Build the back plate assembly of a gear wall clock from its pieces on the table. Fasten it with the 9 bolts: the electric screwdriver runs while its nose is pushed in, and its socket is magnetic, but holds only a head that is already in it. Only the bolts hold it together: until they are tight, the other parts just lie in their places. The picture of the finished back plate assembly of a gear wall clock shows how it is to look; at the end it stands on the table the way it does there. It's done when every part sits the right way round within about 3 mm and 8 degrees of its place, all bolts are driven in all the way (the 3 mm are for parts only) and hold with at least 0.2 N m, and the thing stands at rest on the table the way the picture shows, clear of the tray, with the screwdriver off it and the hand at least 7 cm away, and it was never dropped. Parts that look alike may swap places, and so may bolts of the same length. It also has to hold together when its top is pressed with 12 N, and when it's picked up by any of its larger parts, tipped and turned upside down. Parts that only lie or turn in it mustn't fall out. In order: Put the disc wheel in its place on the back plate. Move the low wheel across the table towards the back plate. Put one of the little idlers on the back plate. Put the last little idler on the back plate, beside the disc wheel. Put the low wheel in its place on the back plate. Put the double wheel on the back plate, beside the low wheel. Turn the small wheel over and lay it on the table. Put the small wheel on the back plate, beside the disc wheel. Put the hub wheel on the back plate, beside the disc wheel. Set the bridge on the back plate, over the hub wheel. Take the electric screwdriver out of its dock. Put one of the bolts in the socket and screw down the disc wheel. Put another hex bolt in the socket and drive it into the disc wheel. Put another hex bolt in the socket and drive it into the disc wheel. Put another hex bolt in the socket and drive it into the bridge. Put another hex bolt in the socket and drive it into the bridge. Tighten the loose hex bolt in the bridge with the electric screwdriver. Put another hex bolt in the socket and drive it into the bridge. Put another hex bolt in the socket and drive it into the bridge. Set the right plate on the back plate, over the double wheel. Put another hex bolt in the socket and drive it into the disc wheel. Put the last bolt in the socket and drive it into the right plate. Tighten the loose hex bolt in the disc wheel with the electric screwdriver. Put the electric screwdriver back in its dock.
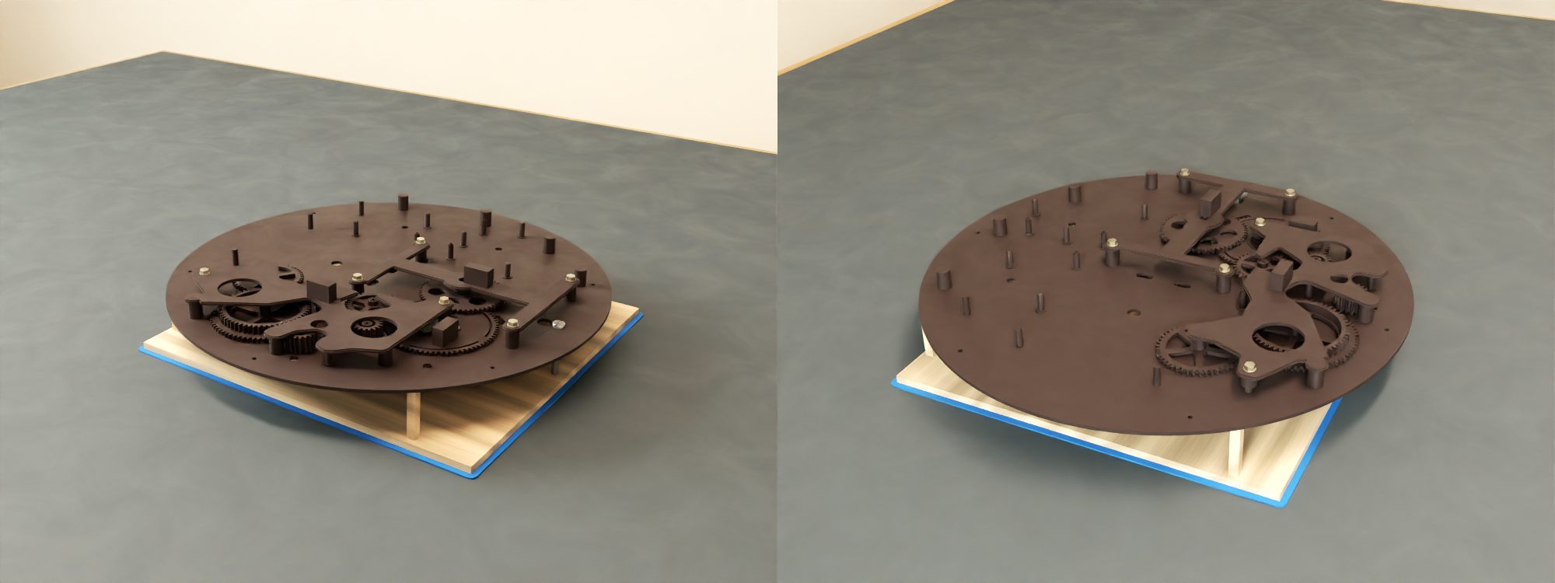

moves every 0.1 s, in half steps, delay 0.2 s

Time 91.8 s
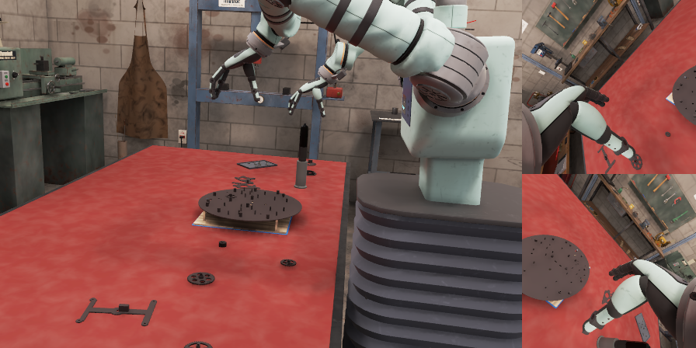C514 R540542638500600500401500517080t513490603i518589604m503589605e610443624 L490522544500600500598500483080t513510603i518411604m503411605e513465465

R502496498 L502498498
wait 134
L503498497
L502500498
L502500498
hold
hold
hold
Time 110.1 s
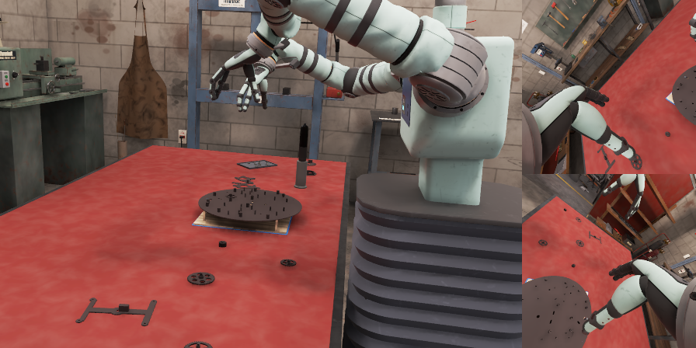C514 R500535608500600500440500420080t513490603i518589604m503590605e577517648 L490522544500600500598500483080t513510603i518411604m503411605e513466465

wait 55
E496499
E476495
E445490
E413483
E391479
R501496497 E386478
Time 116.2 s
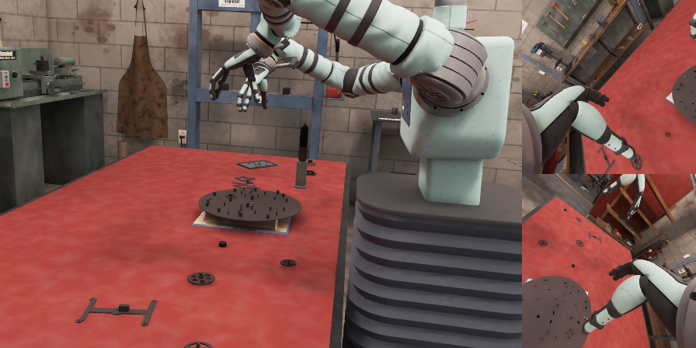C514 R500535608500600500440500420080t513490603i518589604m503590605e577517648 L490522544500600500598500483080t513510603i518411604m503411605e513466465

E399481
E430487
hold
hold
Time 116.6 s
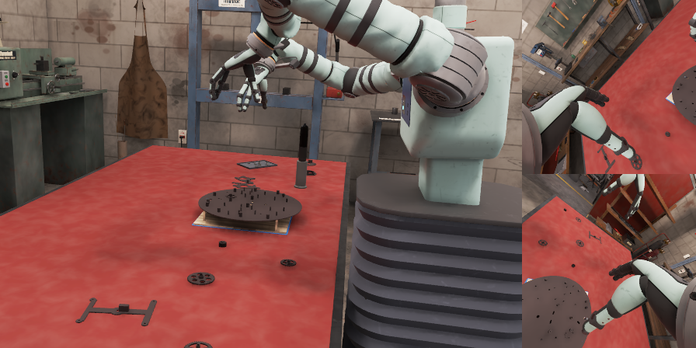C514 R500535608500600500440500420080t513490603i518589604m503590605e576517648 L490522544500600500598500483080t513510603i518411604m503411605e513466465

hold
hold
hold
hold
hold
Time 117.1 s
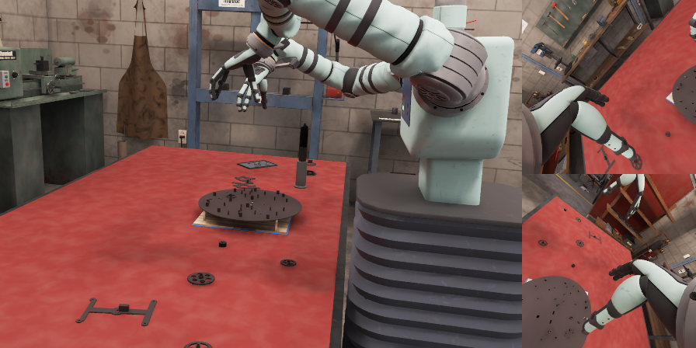C514 R500535608500600500440500420080t513490603i518589604m503590605e576517648 L490522544500600500598500483080t513510603i518411604m503411605e513466465

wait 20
E502500
E514500
E538500
E568500
E599500
E625500
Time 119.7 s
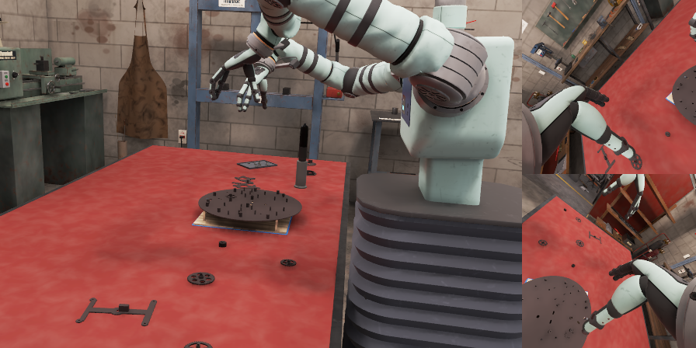C514 R500535608500600500440500420080t513490603i518589604m503590605e576517648 L490522544500600500598500483080t513510603i518411604m503411605e513466465

E643500
E653500
E654500
E647500
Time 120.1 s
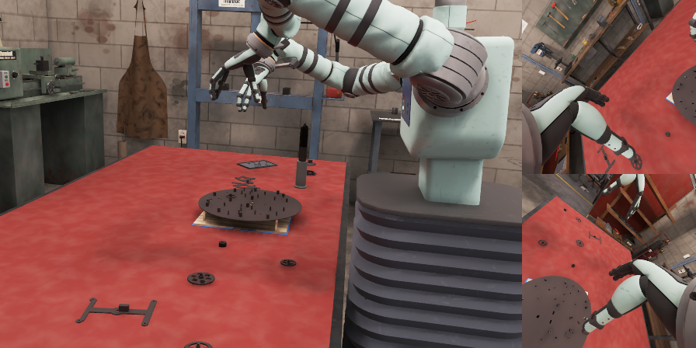C514 R500535608500600500440500420080t513490603i518589604m503590605e576517648 L490522544500600500598500483080t513510603i518411604m503411605e513466465

E630500
E604500
E573500
E541500
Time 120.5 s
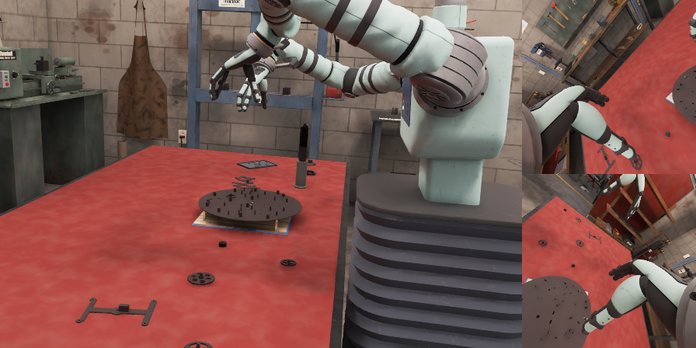C514 R500535608500600500440500420080t513490603i518589604m503590605e576517648 L490522544500600500598500483080t513510603i518411604m503411605e513466465

hold
hold
hold
hold
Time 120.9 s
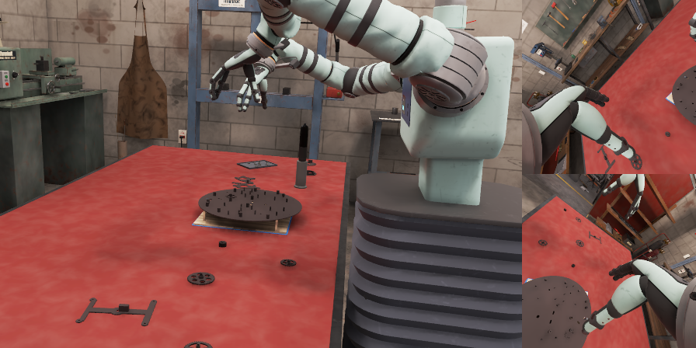C514 R500535608500600500440500420080t513490603i518589604m503590605e576517648 L490522544500600500598500483080t513510603i518411604m503411605e513466465

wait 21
E497500
E479500
E449500
E416500
E392500
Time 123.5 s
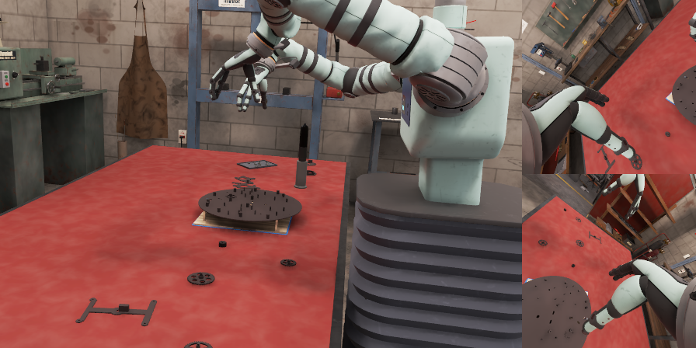C514 R500535608500600500440500420080t513490603i518589604m503590605e576517648 L490522544500600500598500483080t513510603i518411604m503411605e513466465

E383500
E391500
E416500
hold
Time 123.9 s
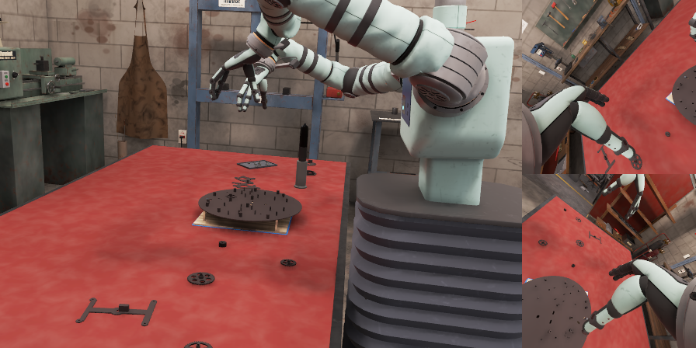C514 R500535608500600500440500420080t513490603i518589604m503590605e576517648 L490522544500600500598500483080t513510603i518411604m503411605e513466465

hold
hold
hold
hold
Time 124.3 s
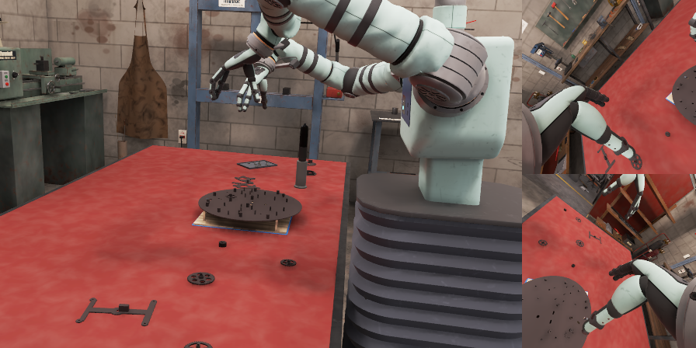C514 R500535608500600500440500420080t513490603i518589604m503590605e576517648 L490522544500600500598500483080t513510603i518411604m503411605e513466465

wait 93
L502498498
L502504498
R504494497 L502512498
Re492512503 L502518498
L501524496e498518502
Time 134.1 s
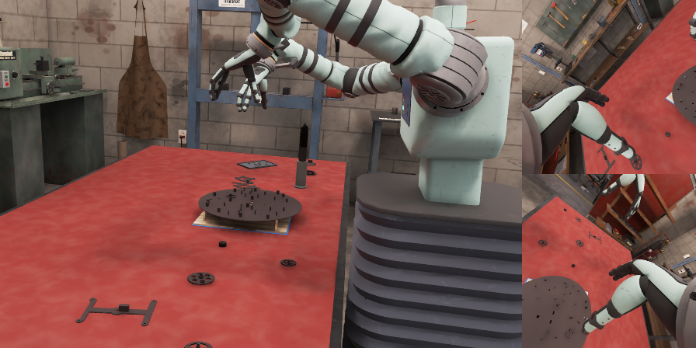C514 R500535608500600500440500420080t513490603i518589604m503590605e577517648 L490524544500600500598500483080t513510603i518411604m503411605e512466466

L499528496
R500492498e489512506 L500528498e496524503
Re485518509 L504534497
Re484522511 L504540497
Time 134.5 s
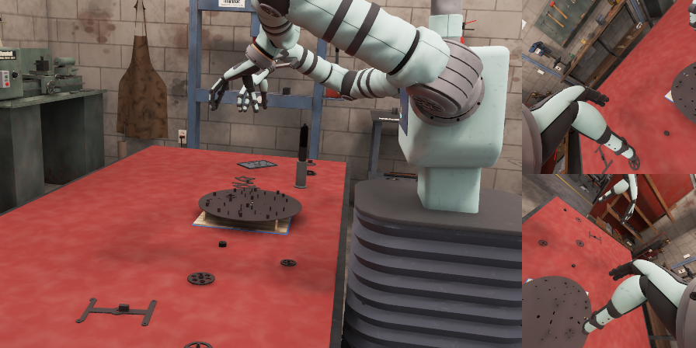C514 R500535608500600500440500420080t513490603i518589604m503590605e575520649 L489530544500600500598500483080t513510603i518411604m503411605e511471466

R502492498e485516509 L500536498
Re485516509 L500534498e496528503
Re487518506 L504534497
L506530497
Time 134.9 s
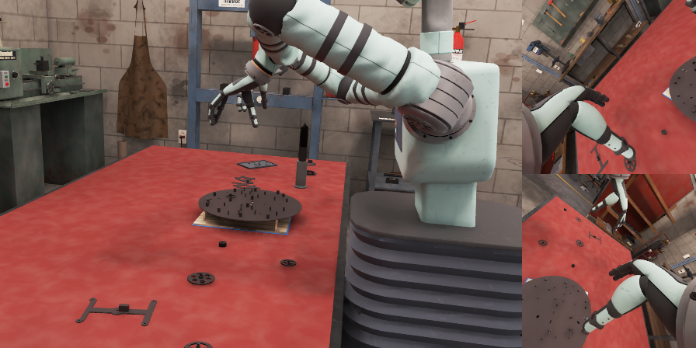C514 R500535608500600501440500420080t513490603i518589604m503590605e572524651 L489540544500600500598500483080t513510603i518411604m503411605e509479466

R504496497e487516504 L504526497
L504522497e498520502
R502502498 L503522495
L502510498
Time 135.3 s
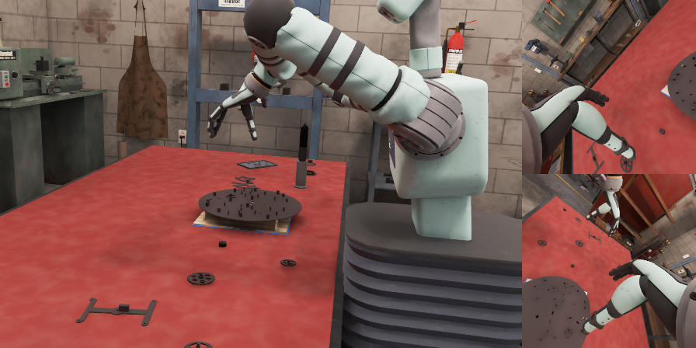C514 R500535608500600501440500420080t513490603i518589604m503590605e570527652 L490547544500600500598500483080t513510603i518411604m503411605e508484467

L504504497
L506502497
hold
hold
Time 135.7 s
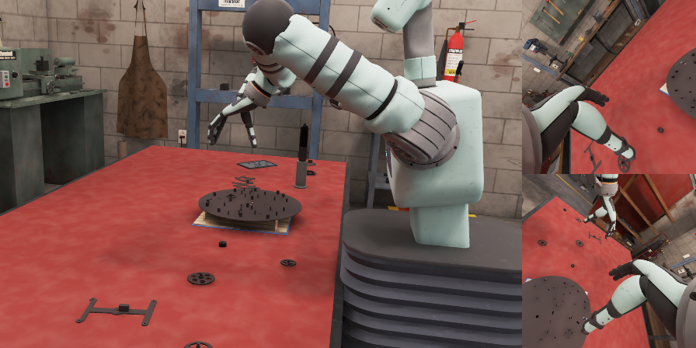C514 R500535608500600500440500420080t513490603i518589604m503590605e570527652 L490549544500600500598500483080t513510603i518411604m503411605e508485467

hold
hold
hold
hold
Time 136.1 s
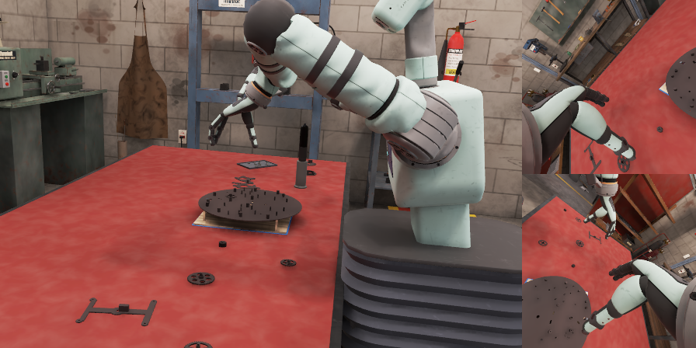C514 R500535608500600500440500420080t513490603i518589604m503590605e570527652 L490549544500600500598500483080t513510603i518411604m503411605e508485467

hold
hold
hold
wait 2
Li501500500
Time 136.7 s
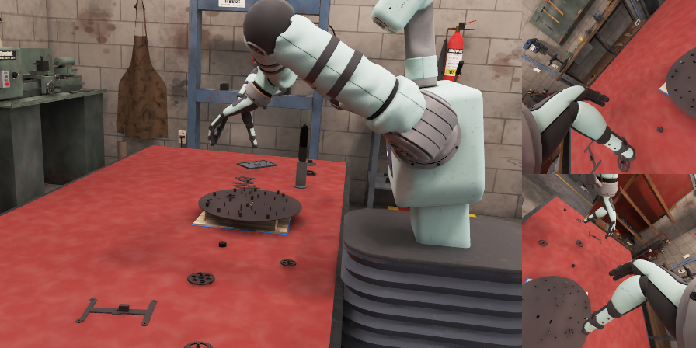C514 R500535608500600500440500420080t513490603i518589604m503590605e570527652 L490549544500600500598500483080t513510603i519411604m504411605e508485467

Li502500500m501500500
Lm502500500
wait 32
L500502490t500496501i500508501m500505500
L498512474t500490501i500513501m500511500
L494522454t500489501i500514500m500512500
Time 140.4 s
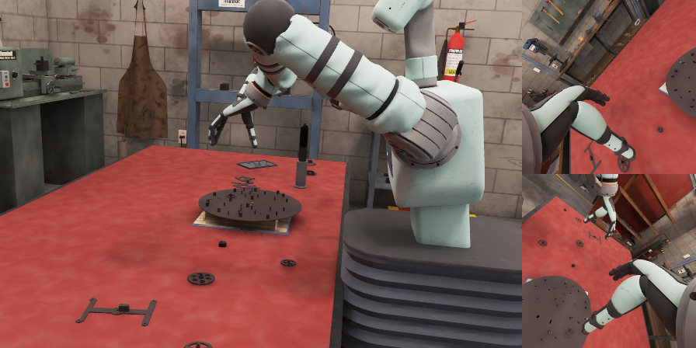C514 R500535608500600500440500420080t513490603i518589604m503590605e570527652 L490550543500600500598500483080t513510604i520413605m505412605e508485467

L491530439t500487500i500511500m500512500
L489536427t500489500i500512500m500512500
L486540419t500489500i500512500m500512500
L483544416t500488500i500512500m500512500
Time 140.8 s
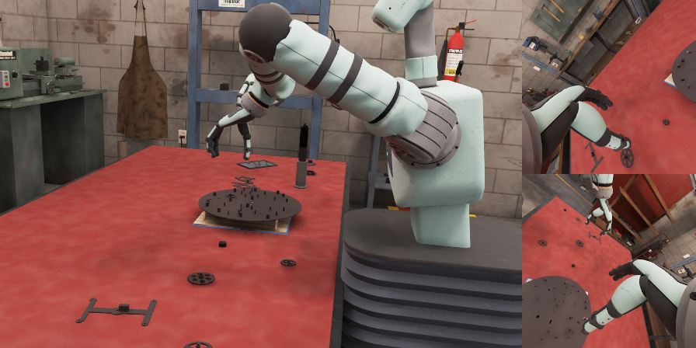C514 R500535608500600500440500420080t513490603i518589604m503590605e570527652 L488557531500600500598500482053t513495605i520430605m505427605e506489455

L487544415t500489500i500512500m500512500
L489546415t500490500i500505500m500512500
L487548415t500490500i500505500m500505500
L485548413t500496500i500503500m500505500
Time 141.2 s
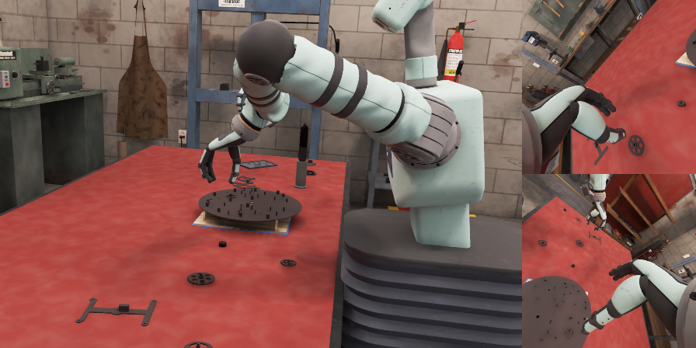C514 R500535608500600500440500420080t513490603i518589604m503590605e570527652 L484567513500600500598500482026t513482605i520444605m505442605e508497438

L486546409t500496500
L488542409t500495498i500503499m500504499
L496538407t501485496i499507498m500508497
L504536406t500499500i501500500m501500500
